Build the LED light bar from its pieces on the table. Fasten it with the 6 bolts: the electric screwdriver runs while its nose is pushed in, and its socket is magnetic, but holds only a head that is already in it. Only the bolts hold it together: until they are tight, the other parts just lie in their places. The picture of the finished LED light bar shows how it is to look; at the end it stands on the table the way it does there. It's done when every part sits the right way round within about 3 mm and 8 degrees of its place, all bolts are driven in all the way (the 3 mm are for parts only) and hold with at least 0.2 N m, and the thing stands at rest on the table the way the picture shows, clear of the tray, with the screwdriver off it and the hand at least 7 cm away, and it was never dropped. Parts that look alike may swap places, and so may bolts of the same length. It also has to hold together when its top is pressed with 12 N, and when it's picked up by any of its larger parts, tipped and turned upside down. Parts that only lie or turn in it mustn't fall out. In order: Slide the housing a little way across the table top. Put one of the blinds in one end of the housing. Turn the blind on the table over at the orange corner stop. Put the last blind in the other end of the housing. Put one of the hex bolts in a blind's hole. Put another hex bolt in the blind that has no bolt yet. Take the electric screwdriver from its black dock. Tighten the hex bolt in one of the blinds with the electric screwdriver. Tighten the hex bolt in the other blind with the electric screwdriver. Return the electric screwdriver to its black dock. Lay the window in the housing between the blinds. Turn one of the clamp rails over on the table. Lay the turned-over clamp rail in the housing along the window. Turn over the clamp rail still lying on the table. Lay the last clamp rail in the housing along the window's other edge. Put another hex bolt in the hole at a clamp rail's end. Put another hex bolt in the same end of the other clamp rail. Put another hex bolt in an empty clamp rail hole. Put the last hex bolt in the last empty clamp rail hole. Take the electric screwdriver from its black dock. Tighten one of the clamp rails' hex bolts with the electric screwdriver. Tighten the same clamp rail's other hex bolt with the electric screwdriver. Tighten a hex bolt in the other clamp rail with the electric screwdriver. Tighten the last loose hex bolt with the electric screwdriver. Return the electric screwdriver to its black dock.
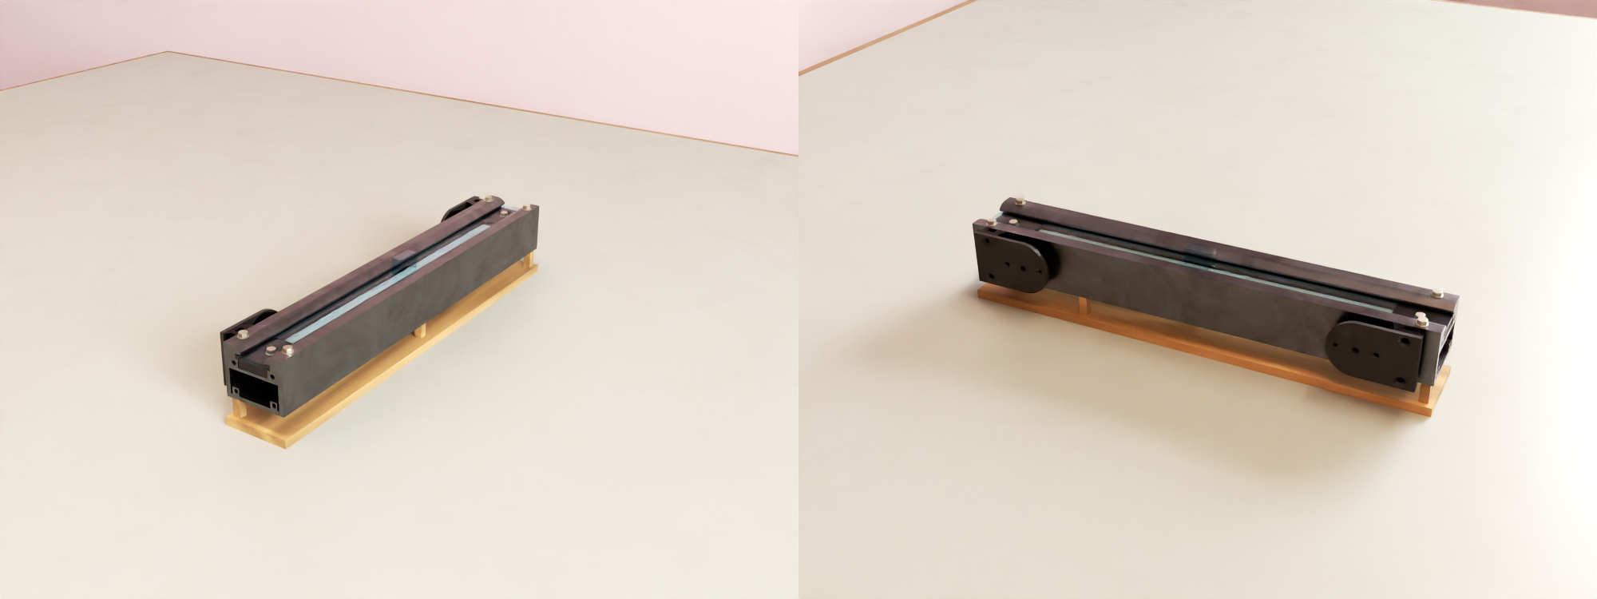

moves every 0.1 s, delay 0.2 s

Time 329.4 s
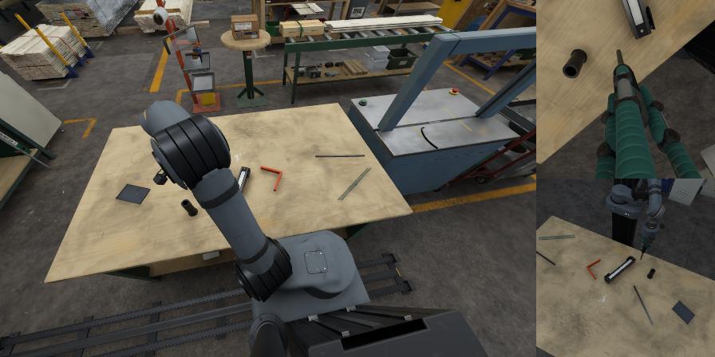C556 R436641338499600499599501517032e472547296

R505516500
R504511499
R503505499
hold
hold
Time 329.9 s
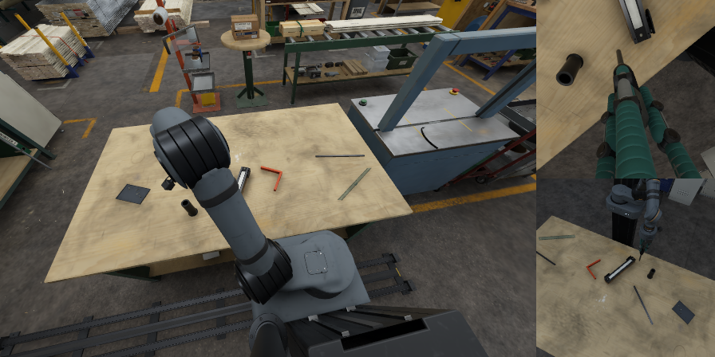C556 R438649338499600499599501517032e471549297

hold
hold
hold
R500499500
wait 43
R503500500
R511501499
R520503497
R530505496499500499500
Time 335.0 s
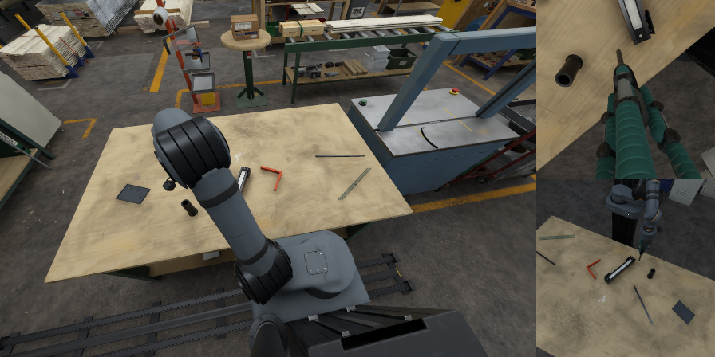C556 R438649338499600499599501517032e471549297

R531507496
R522509498
R511508499
R504505499
R501501499500500499500
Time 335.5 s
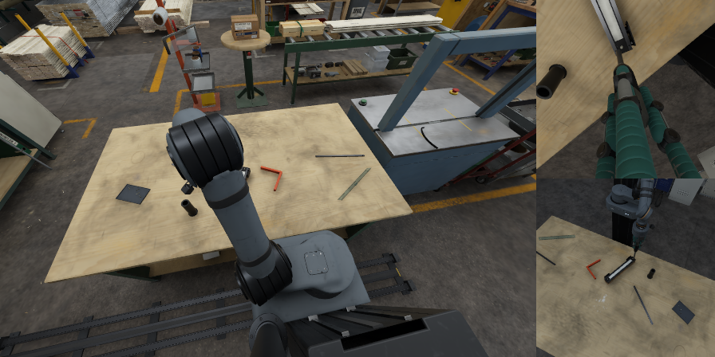C556 R451653337500600498599501517032e477546296

R500498500
hold
hold
hold
hold
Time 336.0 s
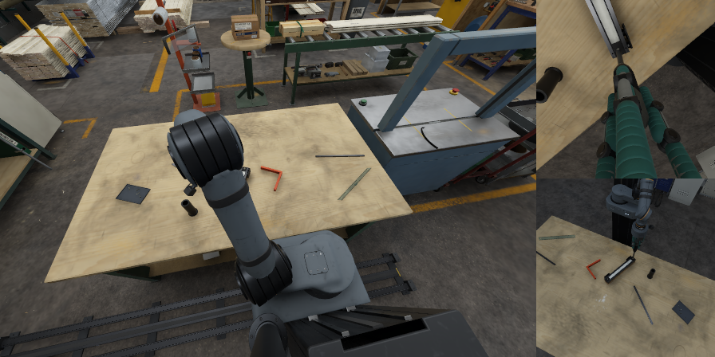C556 R452654336501600498599500517032e477547296

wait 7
R500500500
R500501500
R500502499
R500502499
R500501500
R500500501
R500500501
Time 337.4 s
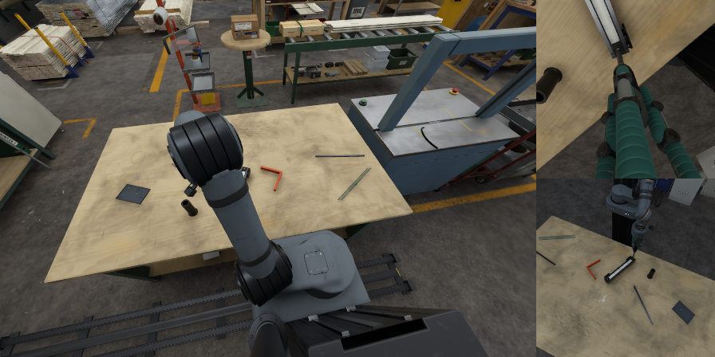C556 R452656336501600498599500517032e477547297

R501501500
hold
R500500500
hold
hold
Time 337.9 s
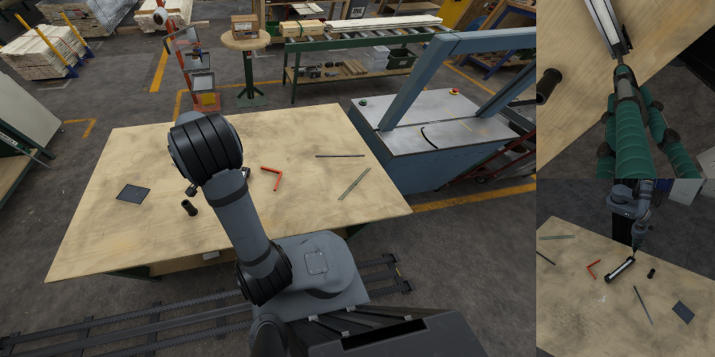C556 R453656336501600498599500517032e477547297

R500500500
hold
R500500500
R500499500
hold
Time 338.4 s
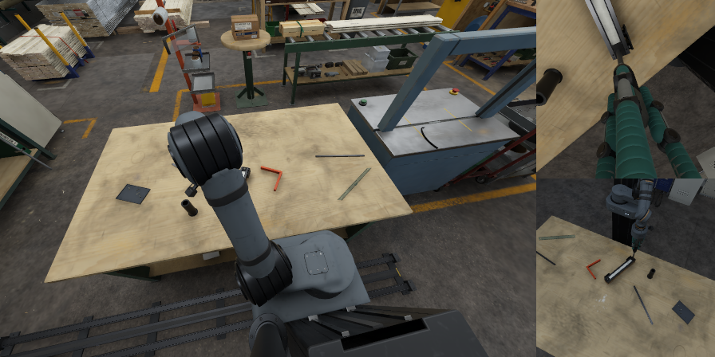C556 R452657337501600498599500517032e476548298

hold
hold
hold
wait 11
R501500499
hold
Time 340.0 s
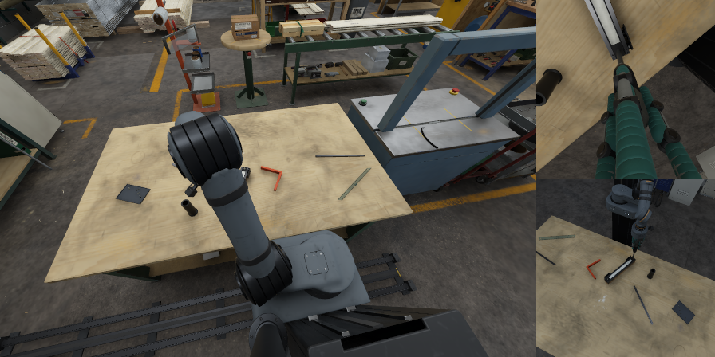C556 R452657337501600498599499517032e476548298

hold
R501499500
hold
hold
hold
R500500499
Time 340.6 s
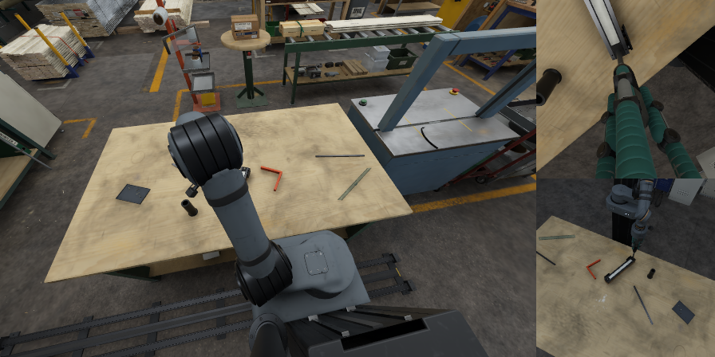C556 R453657336501600498599500517032e477548297

R500500500
R500501500
R500502501
R500503500
R500503500
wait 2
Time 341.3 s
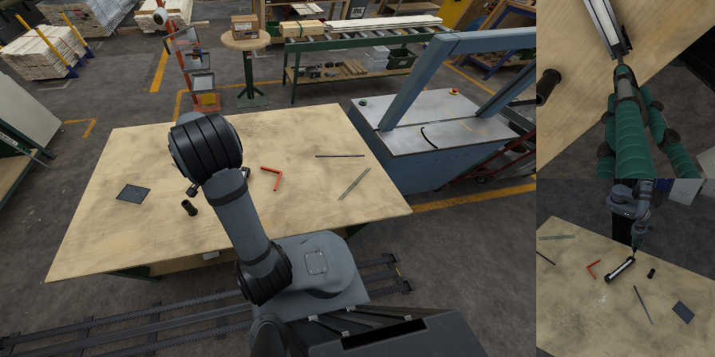C556 R453657337501600498599500517032e476548298

R500503500
hold
hold
hold
hold
R500503499
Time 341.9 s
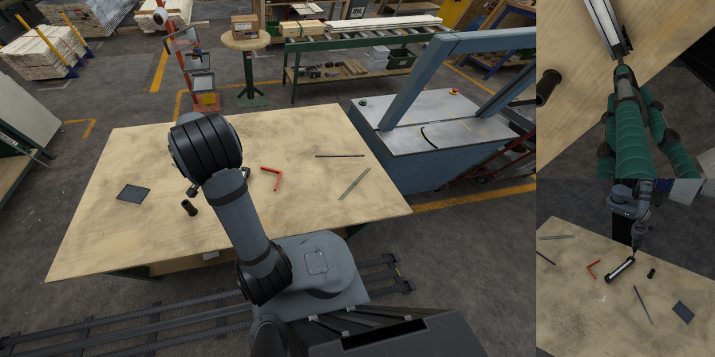C556 R453658337501600498599500517032e476548298

hold
R500503500
hold
R500503500
R500504500
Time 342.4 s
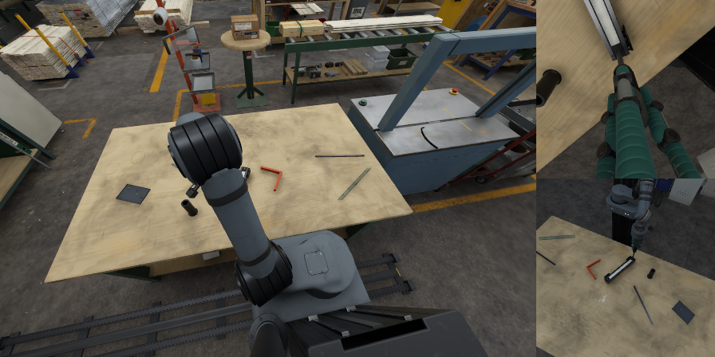C556 R453658337501600498599500517032e476548298

hold
R500504499
hold
hold
hold
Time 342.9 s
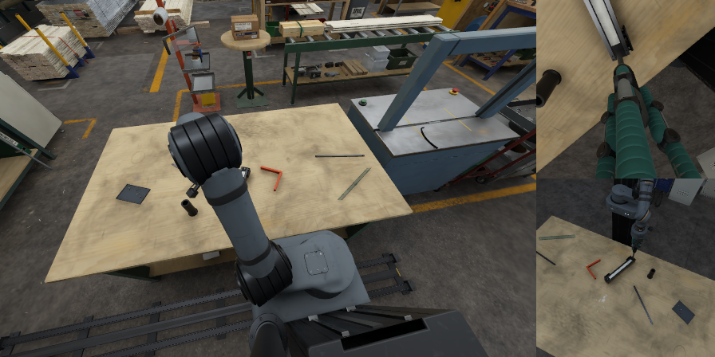C556 R453658337501600498599500517032e476548298

R500504500
hold
hold
hold
hold
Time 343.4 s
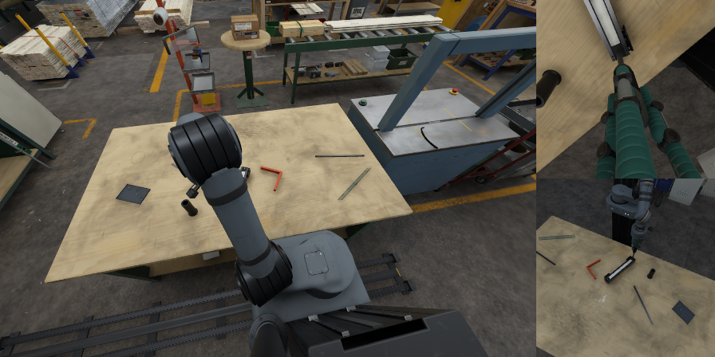C556 R453659337501600498599500517032e476548298

hold
R501504500
hold
hold
hold
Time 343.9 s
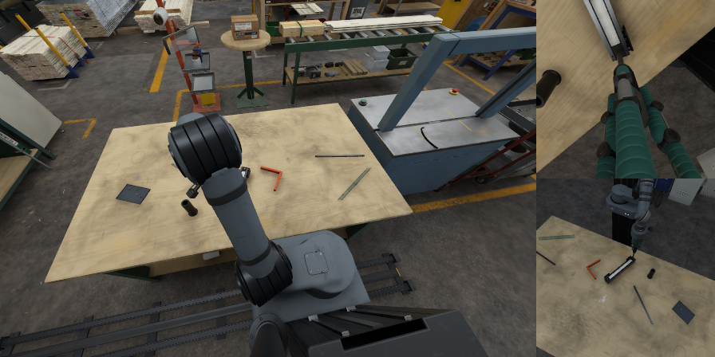C556 R453659337501600498599500517032e476548299

hold
hold
R500504499
hold
hold
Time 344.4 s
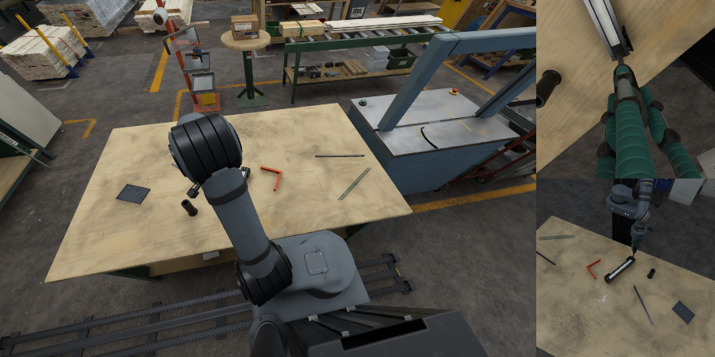C556 R453659337500600498599500517032e476548299

hold
hold
hold
hold
R500504500
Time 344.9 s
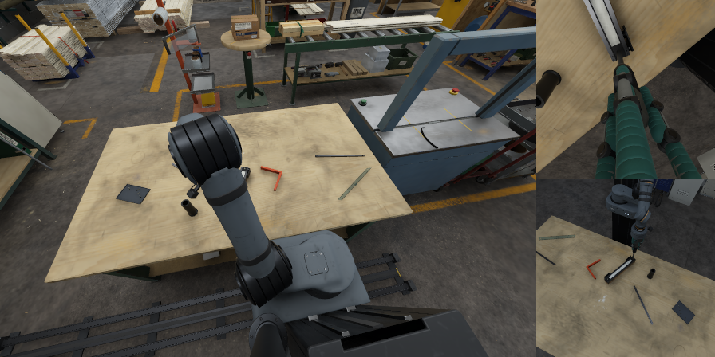C556 R453659337501600498599500517032e476548298

hold
R500504500
hold
hold
R500504499
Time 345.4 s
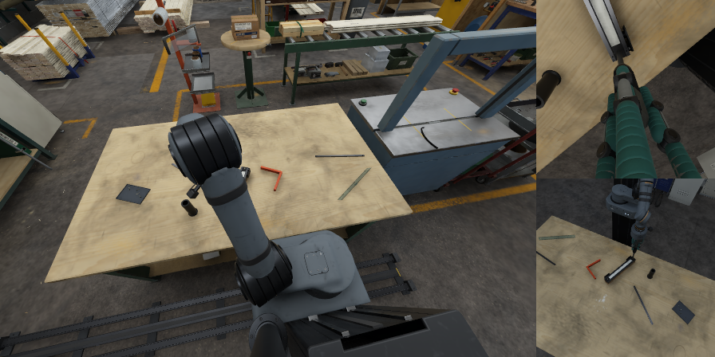C556 R453659337501600498599500517032e476548299

hold
hold
R501504500
hold
R500504500
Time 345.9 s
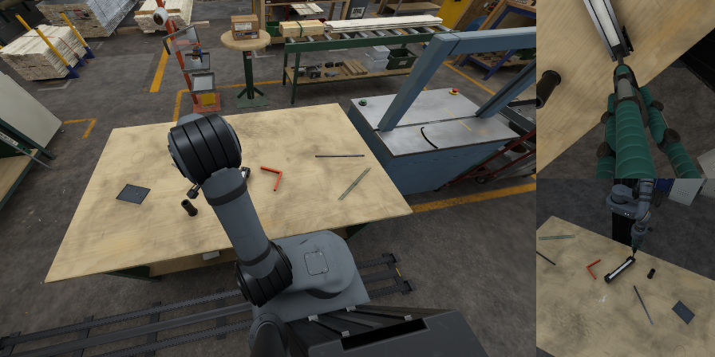C556 R453659337501600498599500517032e476548299

hold
hold
hold
hold
hold
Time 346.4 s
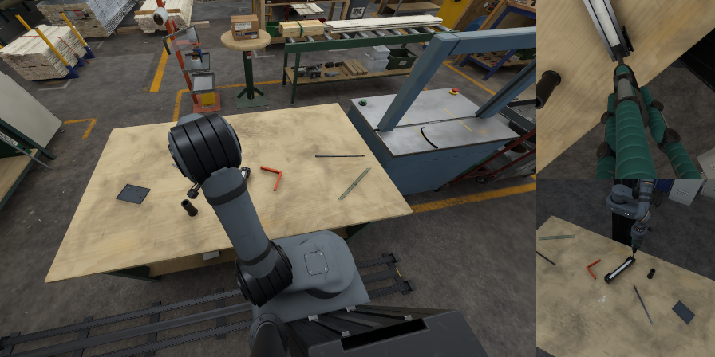C556 R453660337501600498599500517032e476549299

R500504499
hold
hold
hold
hold
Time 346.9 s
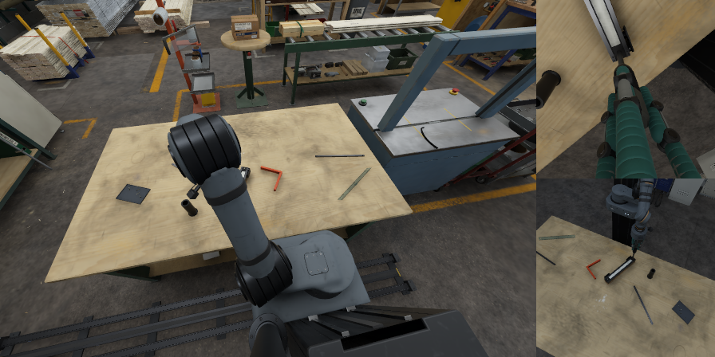C556 R452660337501600498598499518031e476549299

hold
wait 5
R501503499
R501501499
R501499500
R500498500
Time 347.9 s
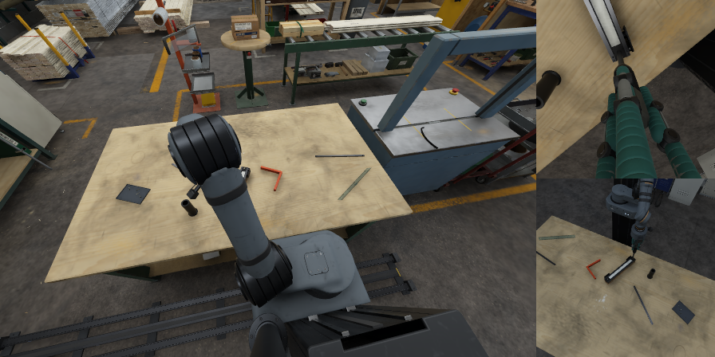C556 R453660337501600498599500517031e476549299

R500498499
R501498499
R501497499500498500500
R501497500500494500500
R500497500499496500500
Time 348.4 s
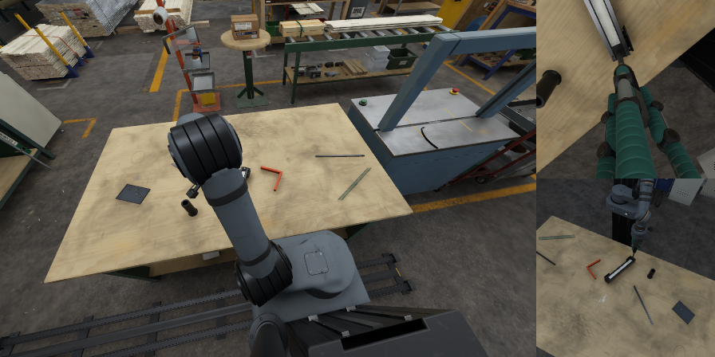C556 R453659336501600498599500517031e476548298

R500499500499503500500
R499499500500503500500
R500498500500497500500
R500499500500495500500
R501499500500497500500
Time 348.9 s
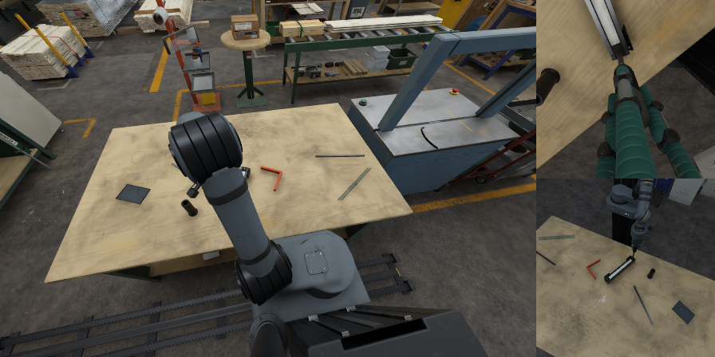C556 R453658336501600497598500519031e476548298

hold
R500499500
hold
hold
hold
hold
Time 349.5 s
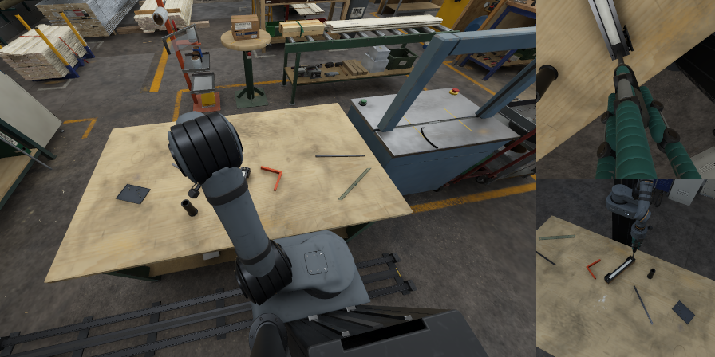C556 R453658337501600498597500524031e476548298

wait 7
R500496501
R501490503
R502487513
R505490529
R507493542
R509494547
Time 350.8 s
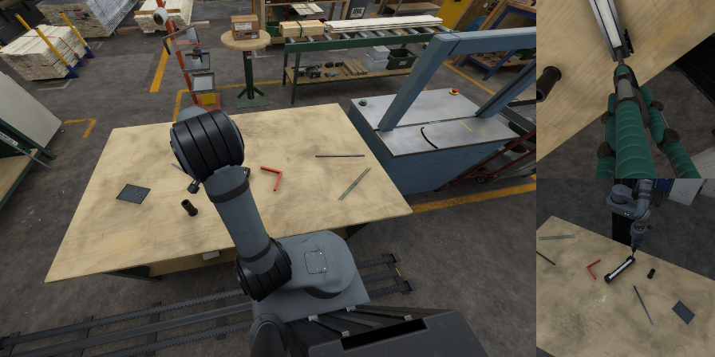C556 R453654341501600498597499524031e477547299

R510492548
R512492547
R512492548
R511493550
R510492550
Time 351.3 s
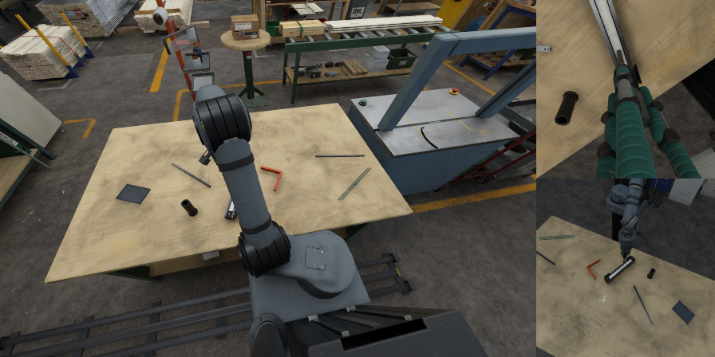C556 R458651364501600497597499524031e479551317

R510492549
R510492548
R510494548
R508499544
R506509535e505525529
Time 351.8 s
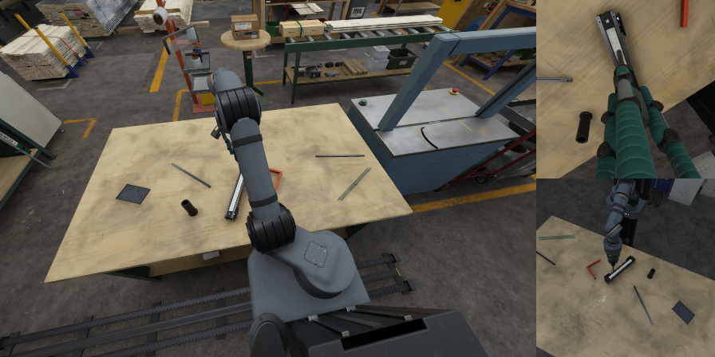C556 R464646393501600497597499524031e482559338

R504515523
R501516509
R499511502
R499505499
hold
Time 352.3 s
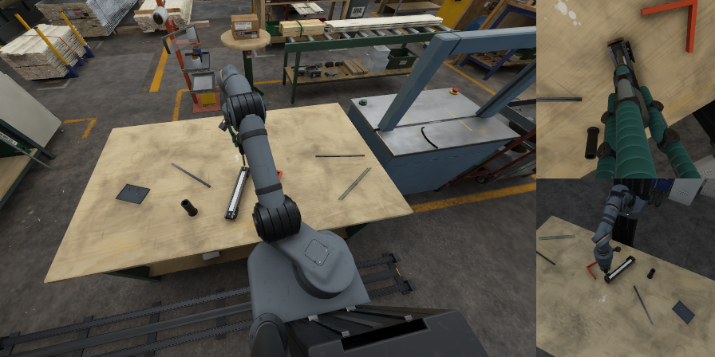C556 R467652406501600497597500524031e485570352

hold
hold
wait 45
R500500499
R500501498
R499502497
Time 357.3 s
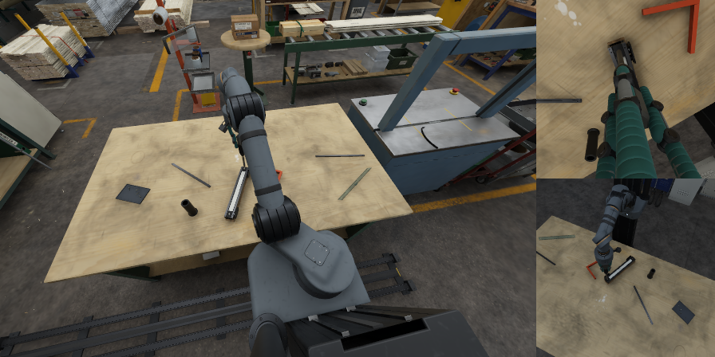C556 R466653406501600498597500524031e485571352

R499502497
R499502497
R500502498
R500501498
R500501499
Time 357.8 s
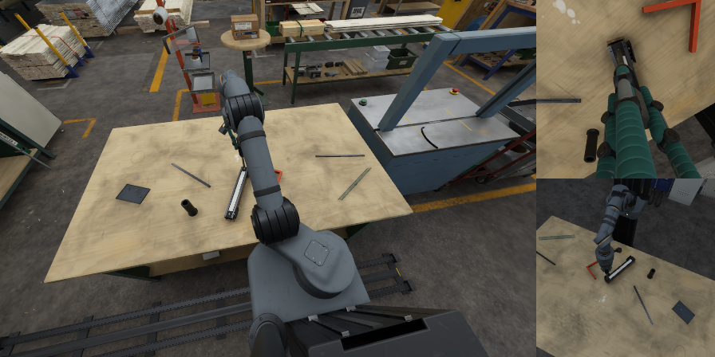C556 R466655405501600498597500524031e484570351

hold
R500500500
R500500500
hold
R500500500
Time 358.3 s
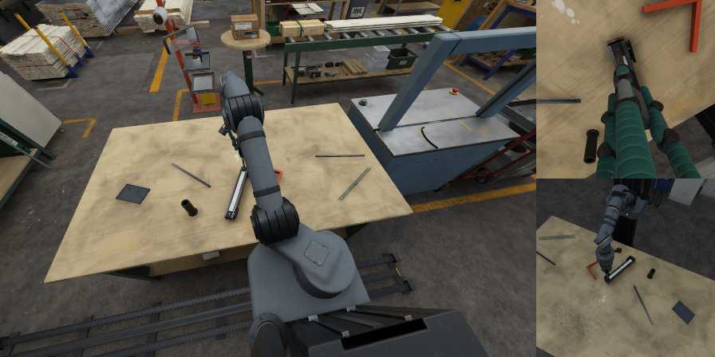C556 R466656405501600498597500524031e484571351

R500501500
hold
R500500499
R500500499
R499501499
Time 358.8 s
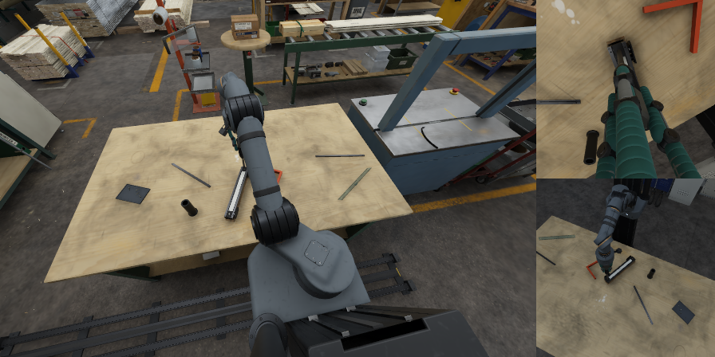C556 R466656405501600498597500524031e484571351

hold
R500499500
hold
hold
hold
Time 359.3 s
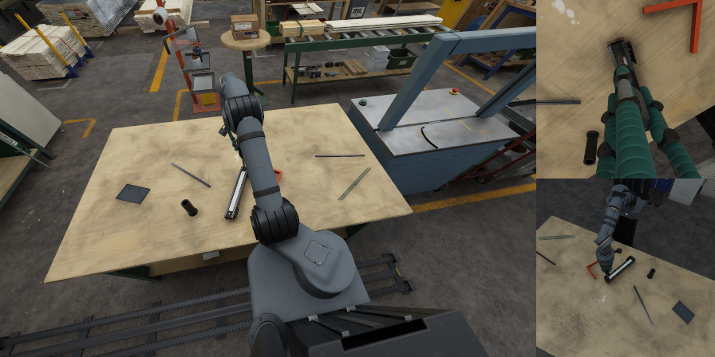C556 R466656405501600498597499524031e484571351

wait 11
R500499499
R500500499
R500502499
R500503499
R499504499
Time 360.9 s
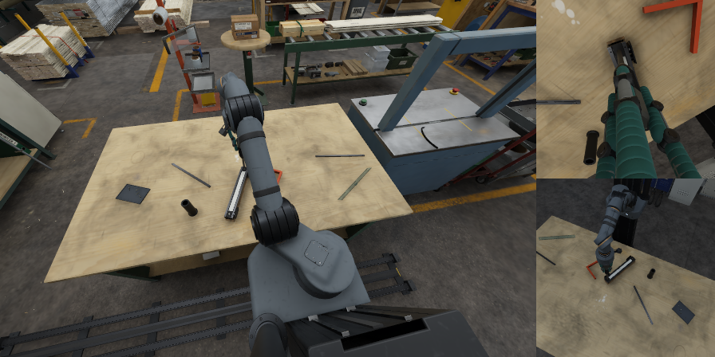C556 R466656405501600498597500524031e484571351

R499504499
R499504499
hold
R500504499
hold
R500505500
